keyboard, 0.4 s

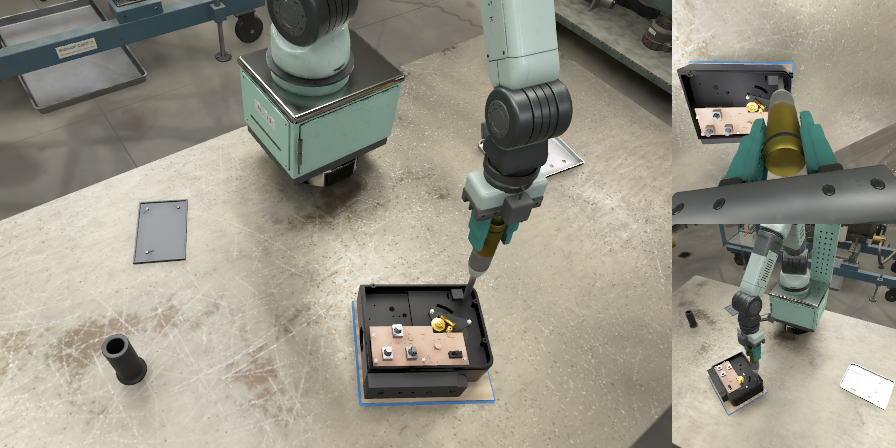R 276 589 436, 12 99 -7, 96 -9 26, 35. Camera 829, 6 80 60, 100 -8 0

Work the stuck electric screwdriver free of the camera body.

> x35
